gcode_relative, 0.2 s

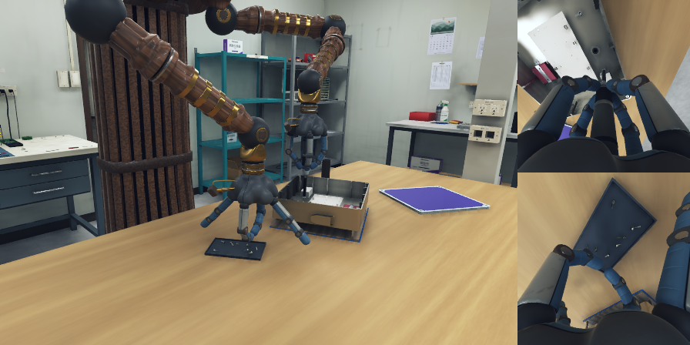R 600 -87 793, 0 0 -100, -40 91 0, 10, tips 0 -15 163, 145 0 159, 0 15 163, -146 0 157. L 502 271 920, 0 0 -100, -71 -71 0, 22, tips 0 20 178, 20 -1 177, -3 -22 177, -22 2 177. Base. Camera 1220 -706 1198, -67 70 -25, 72 70 1

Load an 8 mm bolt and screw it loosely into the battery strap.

T1 G91 G1 X-0.3 Y0.1 Z0.3 A0.0 B0.0 C0.0 S10.3
T2 G91 G1 X-0.8 Y0.4 Z9.1 A0.0 B0.0 C0.0 S7.1
